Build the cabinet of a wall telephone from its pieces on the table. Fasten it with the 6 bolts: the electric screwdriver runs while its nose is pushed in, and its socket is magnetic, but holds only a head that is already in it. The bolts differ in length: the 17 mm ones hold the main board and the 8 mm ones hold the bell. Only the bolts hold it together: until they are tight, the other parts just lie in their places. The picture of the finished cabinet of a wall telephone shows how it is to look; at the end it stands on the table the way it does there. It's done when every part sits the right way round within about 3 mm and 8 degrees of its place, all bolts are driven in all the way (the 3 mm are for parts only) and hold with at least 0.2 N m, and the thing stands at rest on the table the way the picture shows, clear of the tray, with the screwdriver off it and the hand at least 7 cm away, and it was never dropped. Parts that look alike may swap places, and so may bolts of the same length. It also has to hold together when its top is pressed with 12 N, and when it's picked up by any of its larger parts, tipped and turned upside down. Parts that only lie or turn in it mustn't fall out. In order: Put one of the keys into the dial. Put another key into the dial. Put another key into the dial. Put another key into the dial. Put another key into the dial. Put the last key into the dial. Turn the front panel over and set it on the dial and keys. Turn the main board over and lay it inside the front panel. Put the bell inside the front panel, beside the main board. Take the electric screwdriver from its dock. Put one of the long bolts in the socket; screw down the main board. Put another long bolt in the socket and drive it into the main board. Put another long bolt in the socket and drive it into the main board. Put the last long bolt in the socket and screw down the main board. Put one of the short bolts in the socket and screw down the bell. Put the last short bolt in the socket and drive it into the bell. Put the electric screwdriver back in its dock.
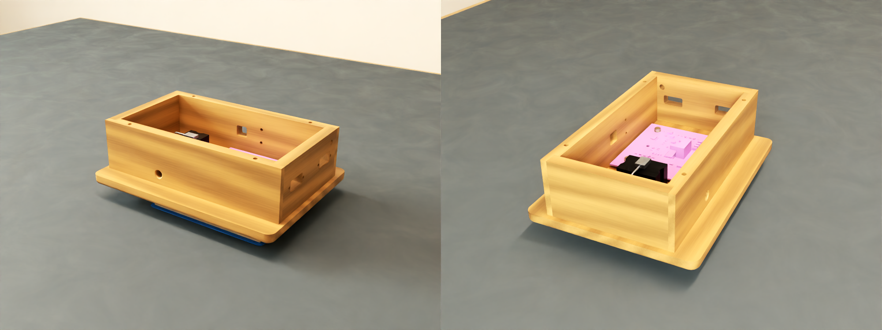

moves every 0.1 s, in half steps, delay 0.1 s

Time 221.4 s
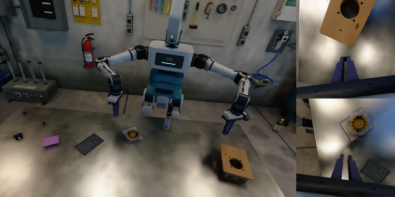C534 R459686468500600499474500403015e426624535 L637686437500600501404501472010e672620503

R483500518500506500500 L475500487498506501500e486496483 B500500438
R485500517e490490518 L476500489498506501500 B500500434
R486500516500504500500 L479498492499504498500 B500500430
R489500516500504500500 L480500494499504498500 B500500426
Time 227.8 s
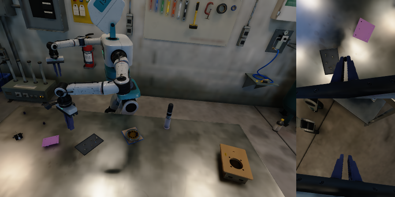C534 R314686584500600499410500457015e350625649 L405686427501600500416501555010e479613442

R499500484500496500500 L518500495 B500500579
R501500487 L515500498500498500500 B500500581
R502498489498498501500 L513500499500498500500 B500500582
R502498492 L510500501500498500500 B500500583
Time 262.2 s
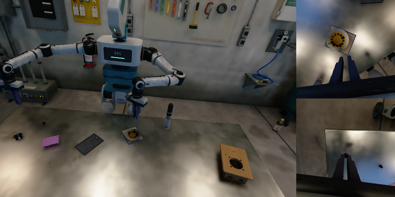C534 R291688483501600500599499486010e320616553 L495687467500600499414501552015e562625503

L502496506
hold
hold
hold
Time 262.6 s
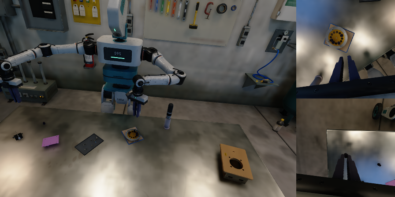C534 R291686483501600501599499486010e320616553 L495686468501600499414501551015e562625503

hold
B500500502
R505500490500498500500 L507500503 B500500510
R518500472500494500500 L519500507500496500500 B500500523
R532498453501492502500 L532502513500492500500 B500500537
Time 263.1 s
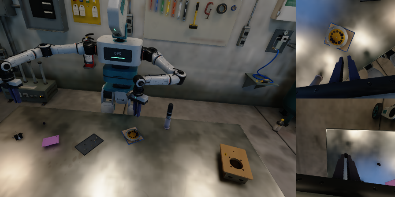C534 R292687480501600500599499487010e320616550 L497686469501600500414501551015e564625504

R542498443501490502500 L540502517501490502500 B500500549
R543500441499488503500 L541500519501488502500 B500500559
R544500450498490501500 L535500521500490500500 B500500566
R537498462498492501500 L526500519500492500500 B500500571
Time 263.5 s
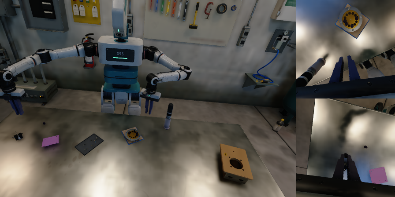C534 R317687448501600501600499509010e331618522 L520687480500600500405500531015e579624527

R529500474500494500500 L520500516500494500500 B500500573
R519500485500496500500 L512500511 B500500573
B500500570
R494500502 L498500497 B500500564
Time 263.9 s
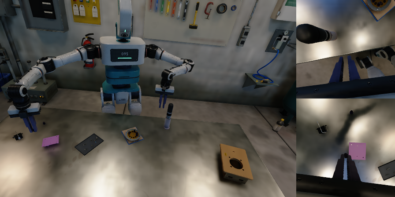C534 R357686416500600502594499535010e352618491 L544687501500600500400500505015e590624561

R479500508497504499500 L490500488502502499500 B500500556
R463500516499506498500 L484500479502506499500 B500500545
R450502522500508500500 L481498474500508500500 B500500533
R439502527500510500500 L478498466500510500500 B500500519
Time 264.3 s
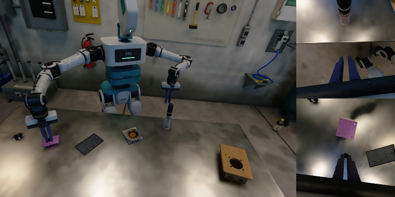C534 R383686403500600501587500549010e366618476 L555687515500600500401500489015e590624581

R433500529502512499500 L475500461500512500500
R435500528501512497500 L475500464500510500500
R450500522500508500500 L481500474499508498500e491496468
R474500514500504500500 L489500486
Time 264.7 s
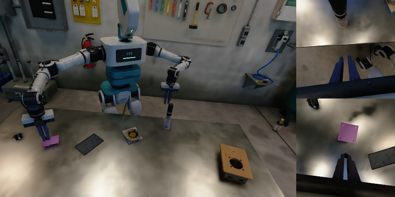C534 R375686406500600501590499545010e359617480 L552687510500600500400500494015e588625577

R492500505
hold
hold
L500500500
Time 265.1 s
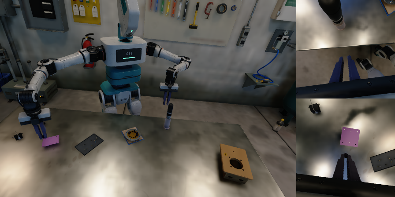C534 R372686408500600501590499543010e357616482 L550687508501600500400501496015e587625574

hold
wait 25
R517502504
R540504510
R564504518
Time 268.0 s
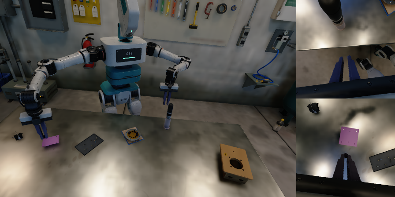C534 R376687409500600500590500543010e357617482 L550687508501600500400501496015e587625574

R581506527
R590508530502498499500
R595510530
R595512530502498499500
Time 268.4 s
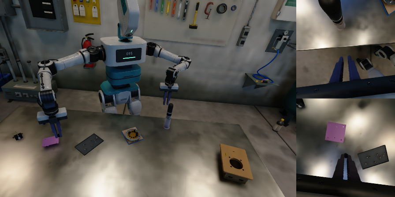C534 R392688414500600500590500544010e358617482 L550687508501600500400501496015e587625574

R591514532
R590512530
R594510528e533508477
R595510527502498499500
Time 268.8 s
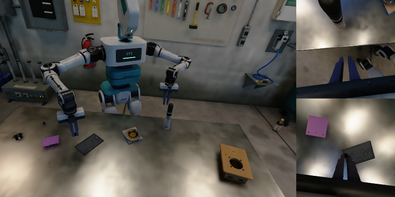C534 R412691420500600501590500544010e362620478 L550687508501600500400501496015e587625574

R594510528
R592512529499498498500
R593510531499498498500
R593508531
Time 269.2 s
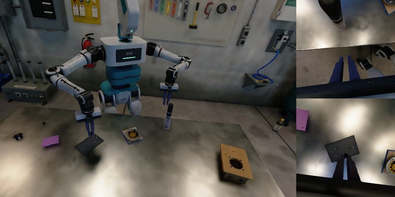C534 R436693427500600501589499545010e374624471 L550687508501600500400501496015e587625574

R590508530e559510477
R588508529500498500500
R588506529
R588508529
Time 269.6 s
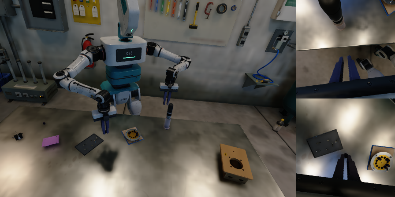C534 R455695434500600501589500546010e388627467 L550687508501600500400501496015e587624574

R590510530
R591510532502498499500
R593508531e577506491
R584514524499498498500
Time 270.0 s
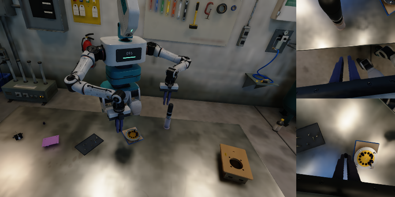C534 R473697440500600502588499547010e400630465 L550687508501600500400501496015e587624574

R572522523
R546530516
R519536507
R504526502
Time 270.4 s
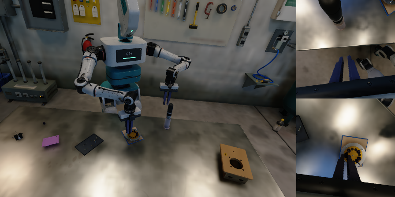C534 R486703444500600501588499547010e414633465 L550686508501600500400501496015e587625574

hold
hold
R500500500
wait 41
R501502497499500503500
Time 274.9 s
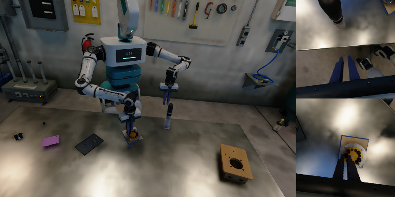C534 R486705444501600501588499548010e414633465 L550687508501600500400501496015e587625574

R501506494
R502510496
R502512499
R501510502
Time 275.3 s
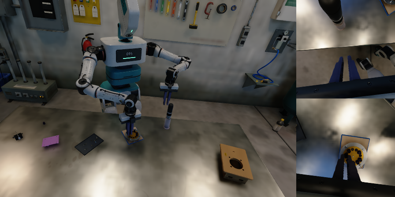C534 R487706443499600501588500548010e415634465 L550687508501600500400501496015e587625574

R501508502
R499506503
R499504503
R501506502
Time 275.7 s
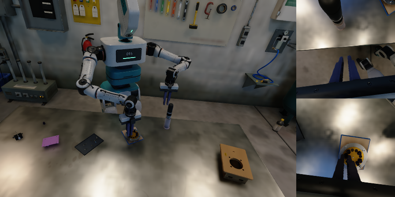C534 R487708444499600501588500548010e415635465 L550687508501600500400501496015e587625574

R501506502
R501508502
R500508500
hold
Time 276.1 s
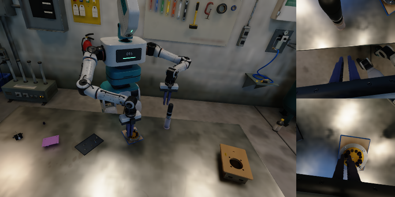C534 R487709444499600501588500548010e416635466 L550687508501600500400501496015e587625574

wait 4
R500500500500500500515
R500500500500500500505
hold
hold
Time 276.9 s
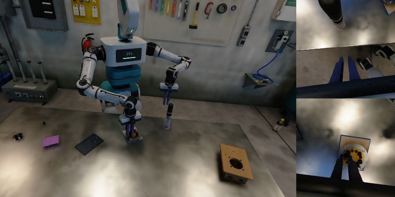C534 R487710444500600501588500548021e415635466 L550687508501600500400501496015e587625574

hold
hold
hold
R500488500
R500470500
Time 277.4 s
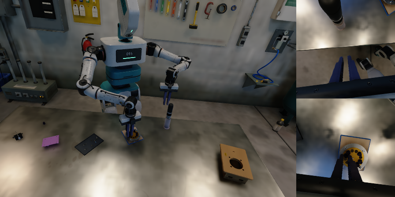C534 R487709444499600501588500548015e415635466 L550687508501600500400501496015e587625574

R500460500
R501464497
R501478497
R500492500
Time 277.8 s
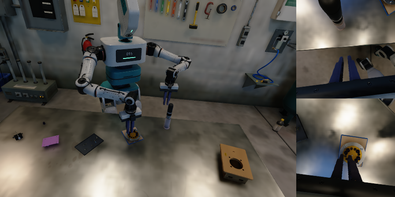C534 R487702443500600501588500548015e415633465 L550687508501600500400501496015e587625574

hold
hold
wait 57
R497496499500500500519
R486484500
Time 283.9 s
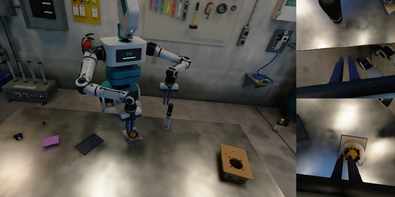C534 R487701444499600501588500548015e415632465 L550687508501600500400501496015e587625574

R464476499500502500500e461484494
R435484499500504500500
R413496501500506500500
R401504501500508500500
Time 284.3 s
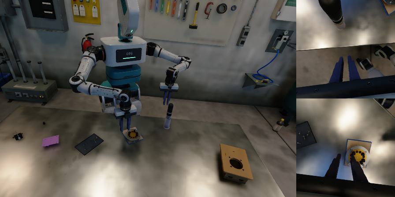C534 R477698444500600501589500546034e407630464 L550687508501600500400501496015e587625574

R398502501500508500500
R399502498503506501500
R401500497503506501500
R401502497501506502500e417478529
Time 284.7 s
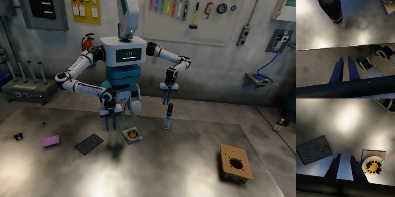C534 R452698443501600501591499540034e381628469 L550687508500600500400500496015e587625574

R401506497501506502500
R400504495501508502500
R398500496500508500500
R397496502500506500500
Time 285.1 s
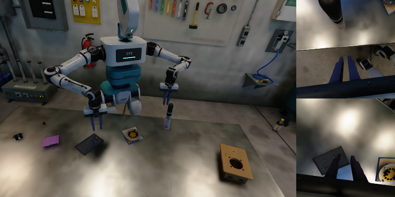C534 R432699443500600501593500536034e368625475 L550687508501600500400501496015e587625574

R398496504500506500500
R401500504501508502500
R400502503501508502500
R398502501500506500500
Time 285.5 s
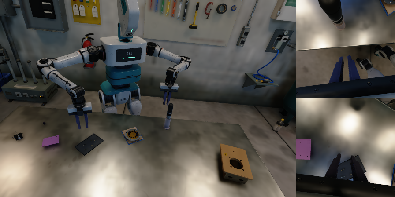C534 R410698444500600501595500531034e352618487 L550687508501600500400500496015e587625574

R398502501500506500500
R400500500501506502500
R401500497501506502500
R400500495500508500500
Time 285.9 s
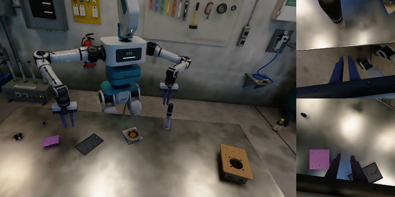C534 R385699444500600501597500526034e342608501 L550687508501600500400501496015e587625574

R400502495500508500500e480480539
R399500498500508500500
R401498497500506500500
R404498498501506502500
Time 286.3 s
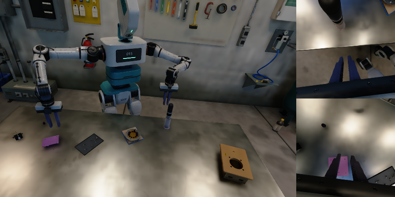C534 R366699443501600501598499521034e339604507 L550687508501600500400501496015e587625574

R411502498499506503500
R421512498498506501500
R436522500500506500500
R462530500
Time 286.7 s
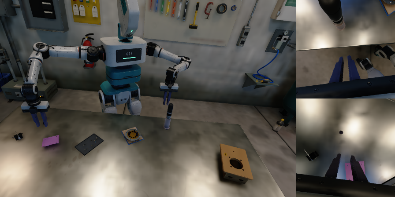C534 R346701443501600501599499516034e338602511 L550686508501600500400501496015e587625574

R486532497
hold
R500504500
hold
